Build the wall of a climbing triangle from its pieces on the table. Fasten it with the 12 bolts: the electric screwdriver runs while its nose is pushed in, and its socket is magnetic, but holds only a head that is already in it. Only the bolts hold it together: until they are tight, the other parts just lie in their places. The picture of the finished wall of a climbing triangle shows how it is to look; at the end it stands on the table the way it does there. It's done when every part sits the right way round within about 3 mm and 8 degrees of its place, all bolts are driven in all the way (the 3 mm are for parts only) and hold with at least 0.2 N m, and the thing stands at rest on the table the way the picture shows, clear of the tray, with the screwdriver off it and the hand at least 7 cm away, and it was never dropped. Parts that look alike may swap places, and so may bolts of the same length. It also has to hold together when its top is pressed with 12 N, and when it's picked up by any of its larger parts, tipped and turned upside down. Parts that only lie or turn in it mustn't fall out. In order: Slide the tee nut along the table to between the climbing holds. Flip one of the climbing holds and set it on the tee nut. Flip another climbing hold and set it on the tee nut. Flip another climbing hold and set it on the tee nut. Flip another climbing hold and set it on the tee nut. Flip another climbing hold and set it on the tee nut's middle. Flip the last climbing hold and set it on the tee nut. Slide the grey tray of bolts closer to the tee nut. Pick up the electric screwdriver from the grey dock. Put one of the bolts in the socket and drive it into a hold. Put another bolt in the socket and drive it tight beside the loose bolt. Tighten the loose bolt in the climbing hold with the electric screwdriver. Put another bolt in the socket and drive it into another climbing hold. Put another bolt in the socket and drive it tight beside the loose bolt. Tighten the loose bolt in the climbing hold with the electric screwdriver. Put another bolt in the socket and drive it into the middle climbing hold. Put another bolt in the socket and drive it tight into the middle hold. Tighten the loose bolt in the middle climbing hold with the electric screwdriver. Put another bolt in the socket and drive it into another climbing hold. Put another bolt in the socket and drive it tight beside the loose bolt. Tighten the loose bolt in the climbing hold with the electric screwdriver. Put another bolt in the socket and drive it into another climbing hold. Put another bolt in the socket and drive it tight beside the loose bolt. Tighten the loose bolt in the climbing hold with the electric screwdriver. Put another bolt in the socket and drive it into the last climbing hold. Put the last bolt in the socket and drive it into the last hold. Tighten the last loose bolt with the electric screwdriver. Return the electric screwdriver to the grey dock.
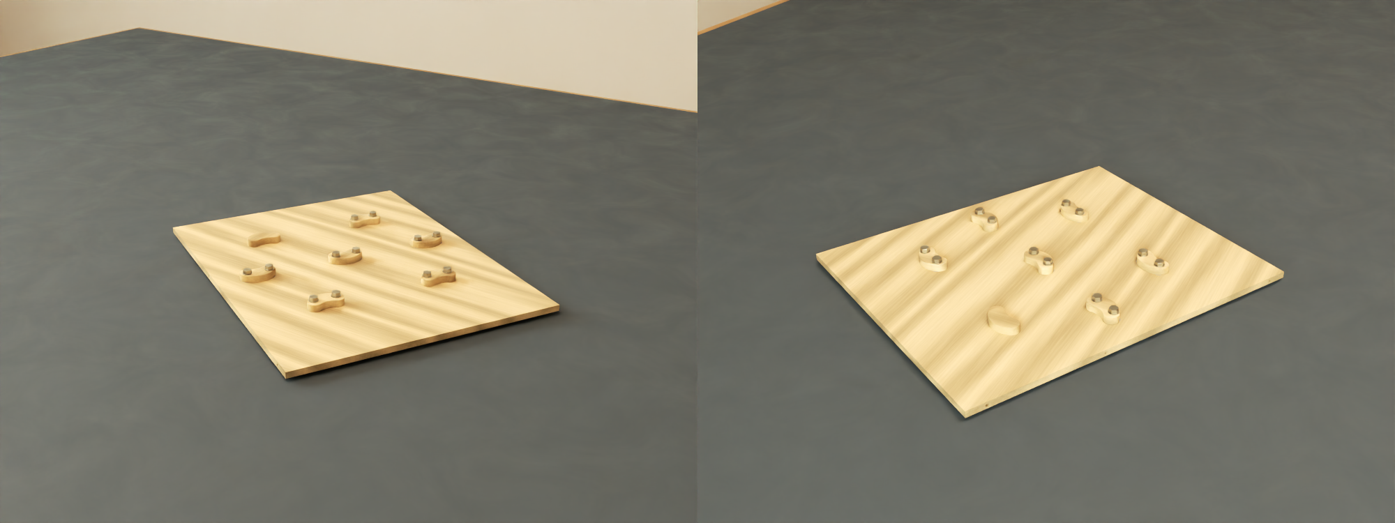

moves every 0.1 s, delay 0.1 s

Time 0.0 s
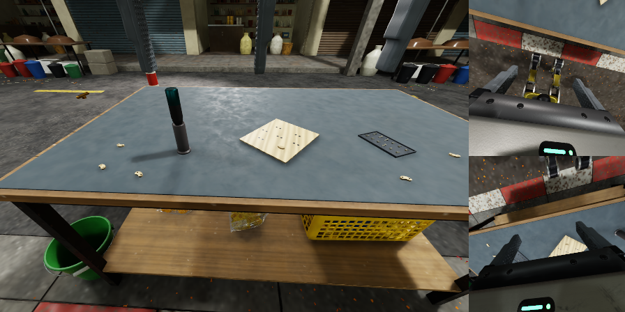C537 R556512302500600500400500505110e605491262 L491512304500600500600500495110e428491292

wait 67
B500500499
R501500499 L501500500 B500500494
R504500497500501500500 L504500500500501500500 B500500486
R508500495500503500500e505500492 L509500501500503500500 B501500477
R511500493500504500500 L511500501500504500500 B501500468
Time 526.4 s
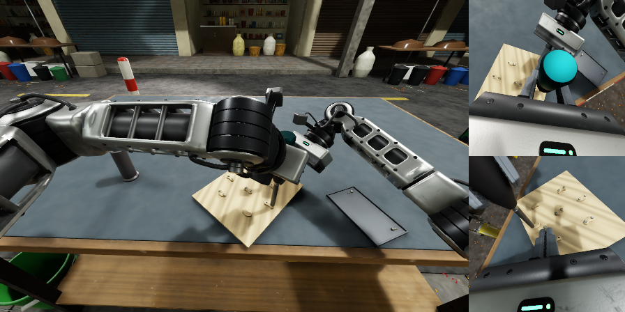C537 R523584335431563463454503589002e588564290 L524563324543570556580500439035e430533308

R484518496 L501504500
R491516496500500501500
R496512498 L500502500
R498509500 L500499500
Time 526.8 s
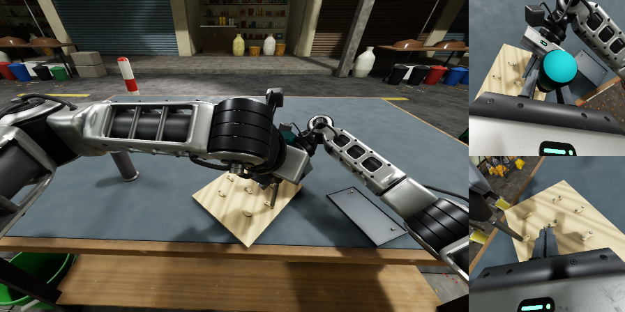C537 R514590334428557461453501588002e583568290 L524563324543570557580500439035e430533308

R499506501 L500498500
R500505500
hold
R500505500500501499500
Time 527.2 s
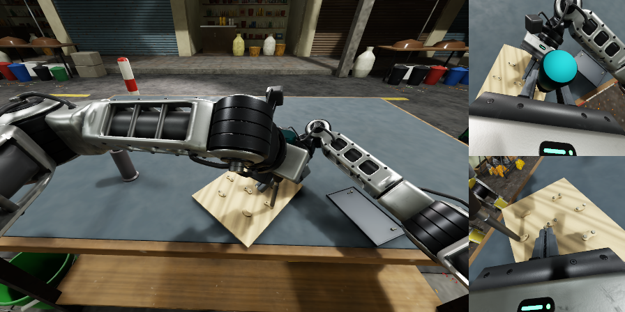C537 R514592334428557461453500588002e583569290 L523562324543570557580500439035e430533308

hold
hold
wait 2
L500500501
L500498501
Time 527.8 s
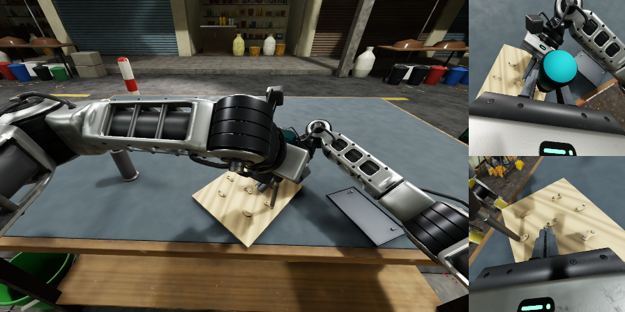C537 R514592334427557462453500588002e583569290 L524562324543570557580500439035e430533308

L500496501
L500491501
R500504500 L501484501
R500502501 L501478502
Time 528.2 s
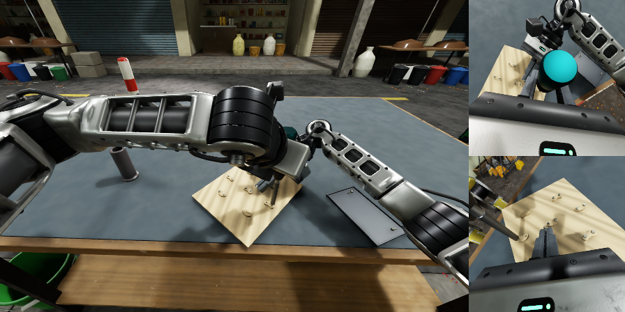C537 R514592334427557462453500588002e583569290 L524560324543571556580500439035e430532308

R501498501500501500500 L502472505
R502492501500503501500 L503466508
R504483500500508505500 L504461510
R509476500500515511500 L504459511
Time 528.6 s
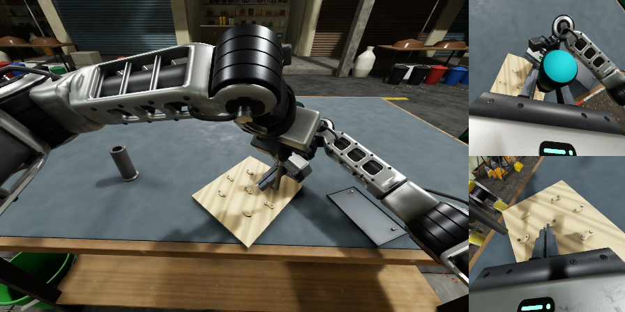C537 R514589334425556464456499590002e584569289 L525547327543571556579500439035e431525308

R514472500499520517500 L505460513
R517471499497522521500 L506462515
R517471499496520522500 L506469516
R517472499495517522500 L507485516
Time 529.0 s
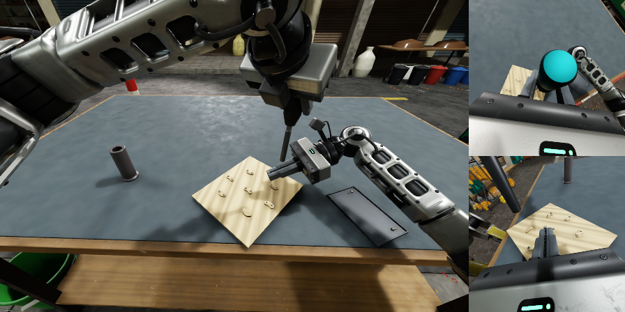C537 R520578334407534487485495599002e596574278 L527531333543571556579500439035e435517307

R514476500495513521500 L506499514
R510484500496509515500 L503505507
R506490500498505509500 L500504501
hold
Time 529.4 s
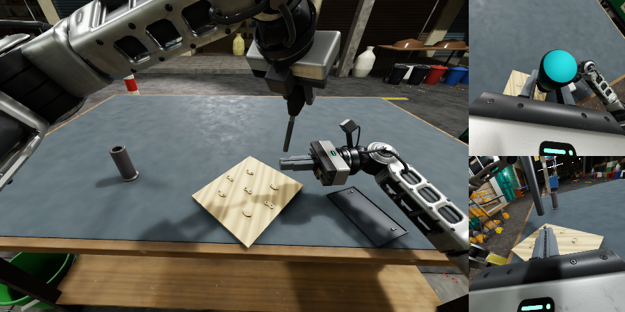C537 R525569334400509503503499600002e601580266 L529530337543571556579500439035e437516307

L500500500
hold
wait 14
L500500500
L500502500
